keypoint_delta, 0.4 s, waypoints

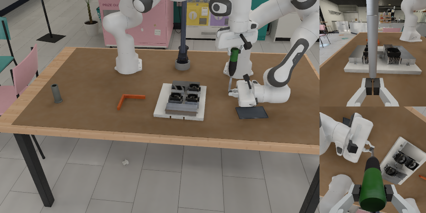R 335 605 1261, 0 100 -2, -95 0 -32, 37. L 343 836 1262, -99 1 13, 13 0 99, 2. Camera 939, -2 59 81, 100 3 0

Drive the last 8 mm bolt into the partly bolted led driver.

R500502500465501489535501512 L500499500500500505499500496
